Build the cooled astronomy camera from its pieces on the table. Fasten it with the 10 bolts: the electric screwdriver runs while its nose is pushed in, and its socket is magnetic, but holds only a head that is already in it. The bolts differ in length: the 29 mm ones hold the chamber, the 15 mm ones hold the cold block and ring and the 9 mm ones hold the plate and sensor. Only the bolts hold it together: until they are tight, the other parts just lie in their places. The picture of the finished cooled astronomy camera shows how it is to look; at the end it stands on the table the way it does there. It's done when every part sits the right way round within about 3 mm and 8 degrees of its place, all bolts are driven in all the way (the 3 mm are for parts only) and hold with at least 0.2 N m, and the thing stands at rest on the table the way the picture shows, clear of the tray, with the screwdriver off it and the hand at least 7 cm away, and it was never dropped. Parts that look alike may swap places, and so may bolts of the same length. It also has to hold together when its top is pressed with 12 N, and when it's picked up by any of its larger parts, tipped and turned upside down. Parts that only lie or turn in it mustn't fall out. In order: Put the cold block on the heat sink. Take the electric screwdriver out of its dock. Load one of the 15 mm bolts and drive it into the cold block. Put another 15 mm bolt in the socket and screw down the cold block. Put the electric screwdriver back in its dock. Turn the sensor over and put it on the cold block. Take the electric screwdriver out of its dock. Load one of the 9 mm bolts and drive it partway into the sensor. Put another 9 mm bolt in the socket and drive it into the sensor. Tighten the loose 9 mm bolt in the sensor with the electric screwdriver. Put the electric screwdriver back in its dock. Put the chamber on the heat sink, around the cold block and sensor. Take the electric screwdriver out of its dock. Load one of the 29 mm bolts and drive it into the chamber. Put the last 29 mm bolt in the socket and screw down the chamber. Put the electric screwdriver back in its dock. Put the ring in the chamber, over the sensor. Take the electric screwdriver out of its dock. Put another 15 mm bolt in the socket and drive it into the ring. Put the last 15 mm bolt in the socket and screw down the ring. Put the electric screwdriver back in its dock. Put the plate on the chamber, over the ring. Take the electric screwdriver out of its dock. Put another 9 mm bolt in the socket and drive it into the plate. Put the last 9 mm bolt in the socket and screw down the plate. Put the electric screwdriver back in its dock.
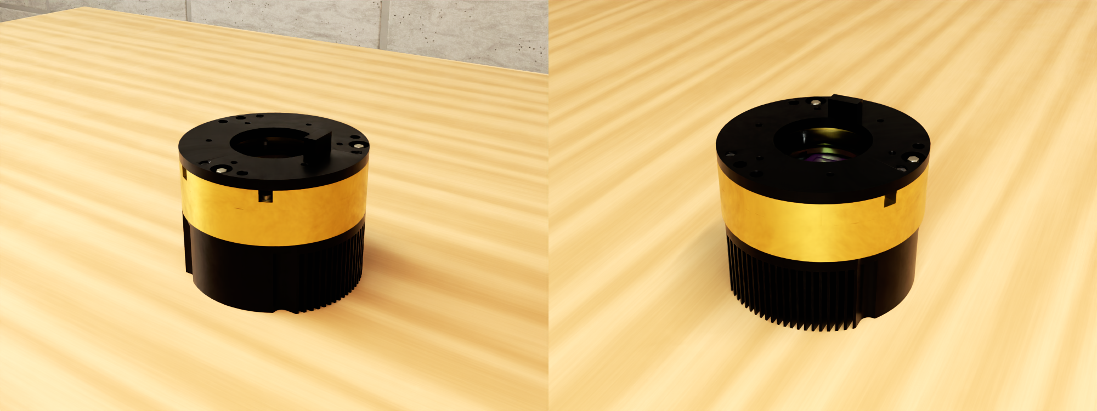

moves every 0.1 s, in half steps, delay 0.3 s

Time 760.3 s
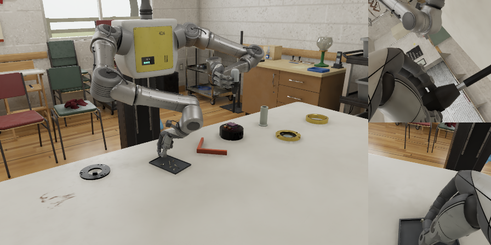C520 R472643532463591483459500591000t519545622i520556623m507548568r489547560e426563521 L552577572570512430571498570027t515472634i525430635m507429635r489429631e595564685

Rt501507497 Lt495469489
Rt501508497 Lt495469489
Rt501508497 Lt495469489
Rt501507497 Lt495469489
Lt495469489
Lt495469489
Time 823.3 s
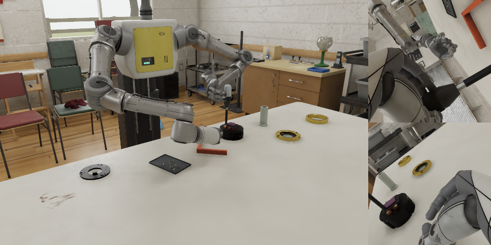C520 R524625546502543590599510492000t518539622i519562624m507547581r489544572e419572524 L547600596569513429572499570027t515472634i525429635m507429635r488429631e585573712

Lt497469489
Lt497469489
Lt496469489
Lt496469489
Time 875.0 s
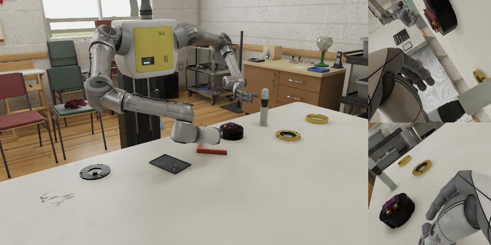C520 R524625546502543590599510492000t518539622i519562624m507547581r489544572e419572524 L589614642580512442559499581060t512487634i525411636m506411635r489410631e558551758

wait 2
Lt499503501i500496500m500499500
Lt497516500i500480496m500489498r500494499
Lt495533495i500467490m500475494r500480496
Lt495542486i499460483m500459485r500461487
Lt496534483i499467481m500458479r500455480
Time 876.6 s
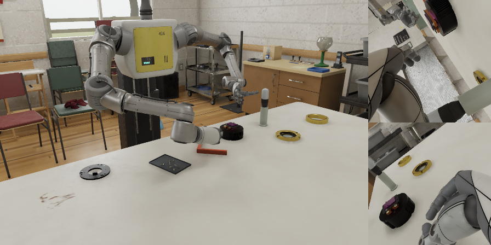C520 R524625546502543590599510492000t518539622i519562624m507547581r489544572e419572524 L589614642580512442559499581104t506539615i525358612m507357612r489357609e558551758

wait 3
Li500501501m500501501r500502501
R498498498 L504490499500498500500
R501496494 L513482496498494502500
R503496492 L526466490497490504500t500499501i500501501r500501502e491508505
R503496492 L541448486495486505500t499496503i500503501m500501500r500502503
R501496492 L551434482495480507500t499492506i500505503m500502501
R502496490 L560428477493474509500t499489507i500507504m500504502r500503503
L560428477493474509500t498488507i500507505m500505503e452598499
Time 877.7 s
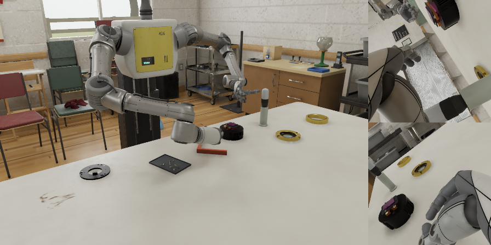C520 R525625545503543590599510492000t518539622i519562624m507547581r489544572e420572524 L592611641583513445555500583104t506539615i525359613m507358613r489359610e557552759

L556430478491476509500t500503497i500499501m500502503e488562484
L558434481490474511500t500505496m500499501r500503502
L568438482492468513500m500499501
L577440484492464515500t500495504i500501500m500500499r500504503
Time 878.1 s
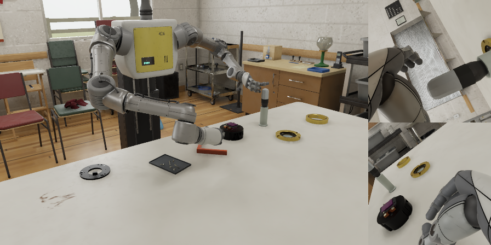C520 R526625543502543590599510492000t518539622i519562624m507547581r489544572e421572524 L606597637590517459540507591104t507529622i524366618m507362615r489361614e550563760

L581440484491460517500t499489507i500505502m500502500e584432442
L583444487489458521500t499483510i500508504m500504501
L587448487488456524500t498477510i500511505m500506502e571450434
L591458488486456528500t498485506i500506503m500503502
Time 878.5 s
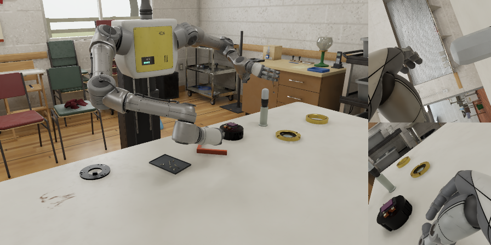C520 R526625543502543590599511492000t518539622i519562624m507547581r489544572e422572525 L623583633595526480515518597104t507531621i524364617m507362616r489365616e568551750

L595466490485454532500t497485505i500506503m500503502r500501501
R498496500 L596480495482452536500t496496502i500501501m500500501
L595498502480454539500t496492503i500503502m500502501
L588518508477456543500t496499500i500500501m500501501r499501501
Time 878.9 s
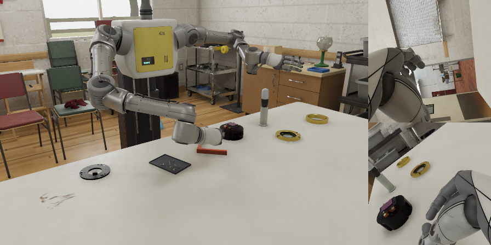C520 R526625543502543590599510492000t518539622i519562624m507547581r489544572e421572524 L643574631590543507480526594104t509509632i524374622m507367618r489366617e581544736

L579536512475460545500t498517492i500503505m500508509r499507506e525528443
L570552517475466545500t498518492i500491497m500497501r500503502
L559566521473472542500i500495499m500500502r500505503
L551580526474476540500t500504498i500499501m500501502r500505503
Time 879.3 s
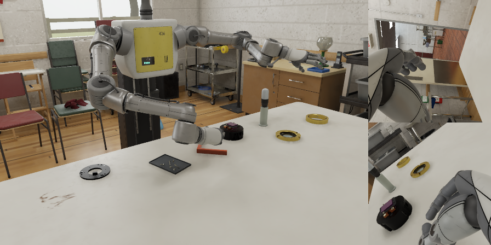C520 R526625543502543590599511492000t518539622i519562624m507547581r489544572e421572524 L662577633567570525443527577104t510503635i524376624m507369620r489368618e587548723

L544586527474480536500r500504503
L540590528473484532500i500505504m500505504r500503503
L534592531473486530500i501504503m500506504
L525594532475490529500t500497501i500503501m500501500r500501501
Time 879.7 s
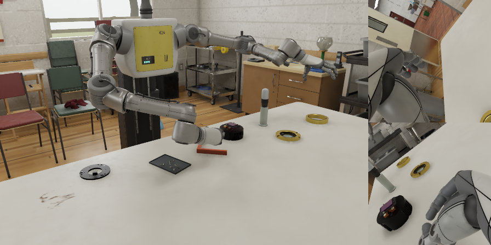C520 R526625543502543590599511492000t518539622i519562624m507547581r489544572e421572525 L674594637536591520422518559104t508520627i524372625m507371625r489375623e589555718

L518596529476492525500t500491503i500505502m500502500
L514592526479492521500t500488504i500506502m500502500
L512584526481494517500t499491503
L509570522484496514500t499507497i500498499m500501502
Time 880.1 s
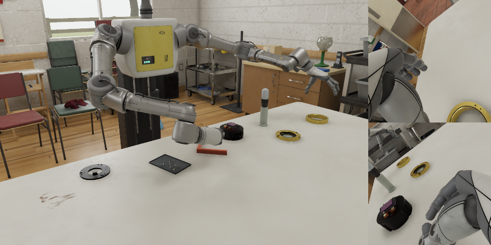C520 R526625543503543590599510492000t518539622i519562624m507547581r489544572e421572525 L680614642513599504414509550104t508518628i525377628m506375628r489376625e587563715

L503550517488496510500
L502528510493498505500i500496499
L499510506498498502500
hold
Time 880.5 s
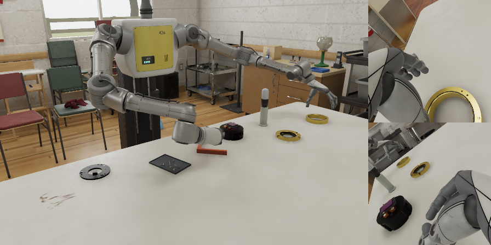C520 R526625543503543590599510492000t518539622i519562624m507547581r489544572e421572525 L682630646501600492411504546104t509510631i525382630m506377629r489377625e586569712

Lt500501500
hold
hold
hold
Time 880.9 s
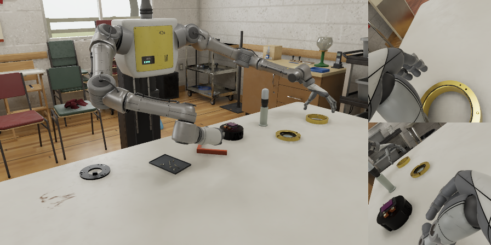C520 R526625543502543590599510492000t518539622i519562624m507547581r489544572e421572525 L682634647498599489410503544104t508519627i525378629m506377630r489377625e586570710

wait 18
L496500499
L493506495
L488514488
L483520481
L483526481
L486530486
